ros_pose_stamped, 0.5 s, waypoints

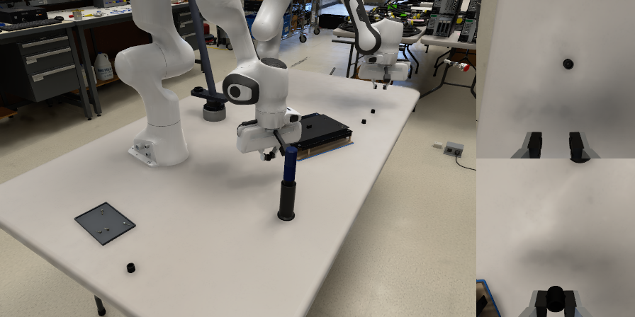R 430 -308 851, -1 -1 -100, -54 -84 1, 16. L 571 483 862, 0 0 -100, -93 -37 0, 29. Camera 842 -1113 1375, -47 72 -51, 84 54 -1
right_pose: {position: {x: 0.4305, y: -0.3080, z: 0.8511}, orientation: {x: 0.959, y: -0.284, z: -0.002, w: 0.005}}
right_gripper: {position: 0.0164}
left_pose: {position: {x: 0.5714, y: 0.4829, z: 0.8622}, orientation: {x: -0.829, y: 0.560, z: -0.002, w: 0.000}}
left_gripper: {position: 0.0287}

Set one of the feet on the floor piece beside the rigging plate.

right_pose: {position: {x: 0.4492, y: -0.1891, z: 0.8511}, orientation: {x: 0.955, y: -0.297, z: -0.001, w: -0.001}}
right_gripper: {position: 0.0105}
left_pose: {position: {x: 0.5708, y: 0.4823, z: 0.8622}, orientation: {x: -0.829, y: 0.560, z: -0.002, w: 0.000}}
